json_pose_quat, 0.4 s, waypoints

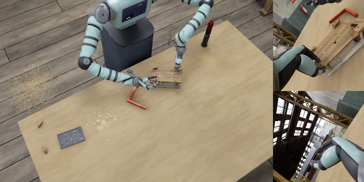R 583 -135 199, 27 86 43, 95 -32 4, 16, tips 13 20 104, 13 59 105, 5 36 62. L 513 82 96, 0 0 -100, -80 60 0, 5, tips 13 -26 104, 13 -51 105, 6 -38 53. Base. Camera 1254 -688 1492, -44 27 -86, 53 85 0
{"right": {"position": [0.583, -0.135, 0.199], "rotation": [0.484, -0.423, -0.328, -0.692], "gripper": 0.016, "thumb": [0.013, 0.020, 0.104], "index": [0.013, 0.059, 0.105], "middle": [0.005, 0.036, 0.062]}, "left": {"position": [0.513, 0.082, 0.096], "rotation": [0.000, -0.448, 0.894, 0.002], "gripper": 0.005, "thumb": [0.013, -0.026, 0.104], "index": [0.013, -0.051, 0.105], "middle": [0.006, -0.038, 0.053]}, "base": [0.000, 0.000, 0.000]}

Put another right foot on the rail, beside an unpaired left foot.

{"right": {"thumb": [0.013, 0.019, 0.104]}, "left": {"position": [0.513, 0.082, 0.094], "gripper": 0.000, "thumb": [0.013, -0.037, 0.101], "index": [0.014, -0.041, 0.102]}}
